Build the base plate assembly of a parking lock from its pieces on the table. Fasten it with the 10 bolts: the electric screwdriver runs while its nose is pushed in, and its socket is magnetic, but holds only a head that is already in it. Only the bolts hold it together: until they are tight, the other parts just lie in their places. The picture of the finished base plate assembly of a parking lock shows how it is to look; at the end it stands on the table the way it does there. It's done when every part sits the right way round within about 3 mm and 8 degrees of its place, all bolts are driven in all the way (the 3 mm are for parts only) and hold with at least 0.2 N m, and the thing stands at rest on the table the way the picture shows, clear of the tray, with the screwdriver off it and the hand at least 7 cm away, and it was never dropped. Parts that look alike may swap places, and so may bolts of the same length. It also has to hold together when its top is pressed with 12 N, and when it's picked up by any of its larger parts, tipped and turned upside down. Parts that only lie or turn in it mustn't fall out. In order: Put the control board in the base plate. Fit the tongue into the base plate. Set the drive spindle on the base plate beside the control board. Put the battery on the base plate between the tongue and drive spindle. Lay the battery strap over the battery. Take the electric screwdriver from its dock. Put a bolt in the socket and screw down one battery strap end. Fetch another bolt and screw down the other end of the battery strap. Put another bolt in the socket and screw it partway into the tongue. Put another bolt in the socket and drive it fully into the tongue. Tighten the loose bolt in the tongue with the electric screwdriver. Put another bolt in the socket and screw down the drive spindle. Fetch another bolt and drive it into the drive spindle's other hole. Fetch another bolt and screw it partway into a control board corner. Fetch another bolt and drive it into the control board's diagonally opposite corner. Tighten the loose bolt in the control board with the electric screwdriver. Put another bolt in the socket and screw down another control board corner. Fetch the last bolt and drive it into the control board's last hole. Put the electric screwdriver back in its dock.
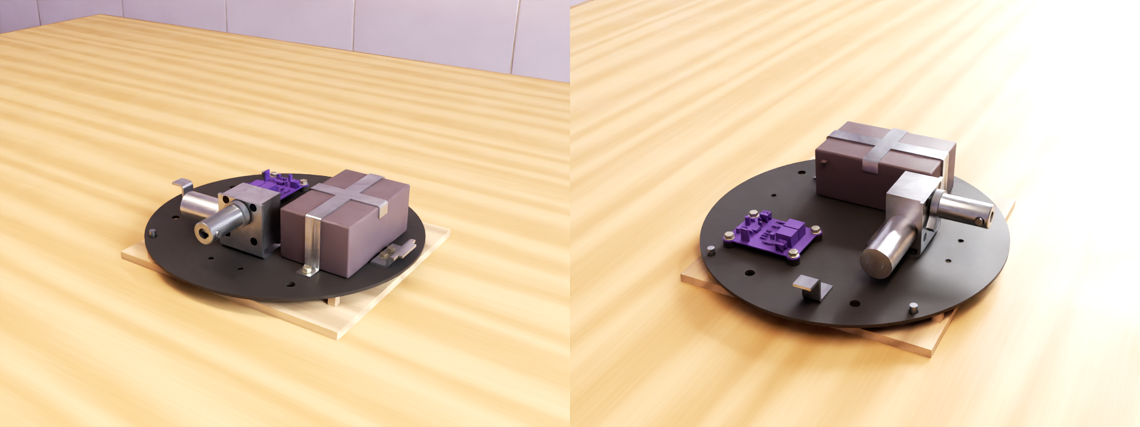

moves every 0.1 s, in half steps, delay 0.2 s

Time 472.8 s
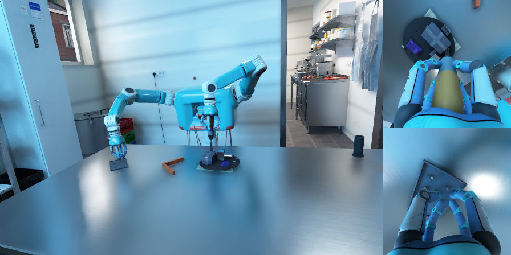C514 R385613553506600496599494511016t500485623i515500623m500514623r485500623e393531622 L521578533495600497406497533027t500522622i520500622m500482622r481500622e588503557

R503514500 L503500503t502468478i457504459m510534474r533506477
R501510501 L501498501t502468478i457504459m510534474r533506477
R501508501 L499496501t502468478i457504459m510534474r533506477
R500506503 L497496503t502468478i457504459m510534474r533506477
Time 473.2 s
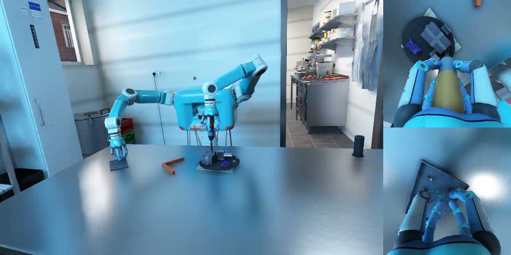C514 R386617553506600496599494511016t500485623i515500623m500514623r485500623e393533621 L521579533495600497406497533027t500522622i520500622m500482622r481500622e588503557

R500504503 L500498503t502468478i457504459m510534474r533506477
L501500501t502468478i457504459m510534474r533506477
L501500501t502468478i457504459m510534474r533506477
Lt502468478i457504459m510534474r533506477
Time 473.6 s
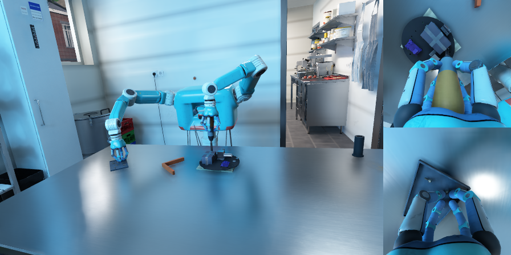C514 R386618553506600496599494511016t500486623i515500623m500514623r485500623e393534621 L521580533495600497406497533027t500522622i520500622m500482622r481500622e588503557

Lt502468478i457504459m510534474r533506477
Lt502468478i457504459m510534474r533506477
Lt502468478i457504459m510534474r533506477
Lt502468478i457504459m510534474r533506477
Lt502468478i457504459m510534474r533506477
Lt502468478i457504459m510534474r533506477
Lt502468478i457504459m510534474r533506477
Lt502468478i457504459m510534474r533506477
Rt500499501 Lt502468478i457504459m510534474r533506477
Ri501500500 Lt502468478i457504459m510534474r533506477
Lt502468478i457504459m510534474r533506477
Lt502468478i457504459m510534474r533506477
Lt502468478i457504459m510534474r533506477
Rt500498500 Lt502468478i457504459m510534474r533506477
Lt502468478i457504459m510534474r533506477
Lt502468478i457504459m510534474r533506477
Rt500498501i500500501 Lt502468478i457504459m510534474r533506477
Lt502468478i457504459m510534474r533506477
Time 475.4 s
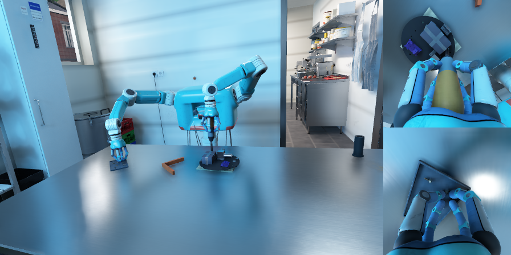C514 R386618553506600496599494511015t500486623i514500623m500514623r486500623e393534621 L521580533495600497406497533027t500522622i520500622m500482622r481500622e588503557

Lt502468478i457504459m510534474r533506477
Rt500498501 Lt502468478i457504459m510534474r533506477
Rt500500501i498500500m500498500r502500500 Lt502468478i457504459m510534474r533506477
Rt500504500i495500500m500495500r505500500 L499494501t502468478i457504459m510534474r533506477
R499500504t500505500 Lt502468478i457504459m510534474r533506477
R499502504t500505500i495500500m500495500r505500500 Lt502468478i457504459m510534474r533506477
R497502503t500504500i495500500m500495500r506500500 Lt502468478i457504459m510534474r533506477
R499502504t500504500i495500500m500495500 L500498503t502468478i457504459m510534474r533506477
R499502504t500504500i495500500m500494499r506500499 L500500500t502468478i457504459m510534474r533506477
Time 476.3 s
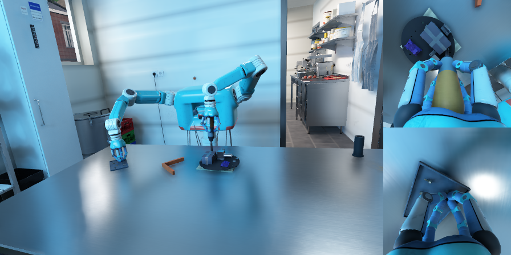C514 R385618553506600496599495511005t500491623i508500623m500509624r491500624e393534621 L521580533495600497406497533027t500522622i520500622m500482622r481500622e588503557

R499504504t500505500m500494499 L500502500t502468478i457504459m510534474r533506477
Rt500502499i497500498m500495498r505500498 L501504501t502468478i457504459m510534474r533506477
R500502503t500508496i488500494m500486493r513500493 L500506503t502468478i457504459m510534474r533506477
R500498503t500513492i481500488m500479487r521500487 L500508500t502468478i457504459m510534474r533506477
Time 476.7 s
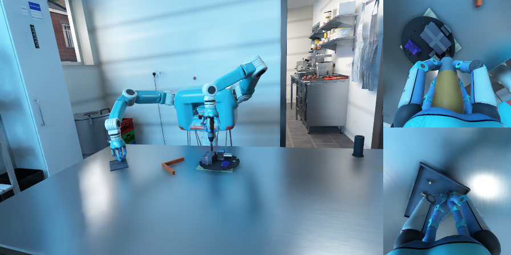C514 R385618554506600496599494511001t500493624i506500624m500508625r492500625e393534621 L520581533495600496406497533027t500522622i520500622m500482622r481500622e588504556

R500490503t500515491i478500486m500476485r524500485 Lt502468478i457504459m510534474r533506477
R499482501r523500485 Lt502468478i457504459m510534474r533506477
R500474500m500477485 L503504503t502468478i457504459m510534475r533506477
R500472500 Lt502468478i457504459m510534475r533506477
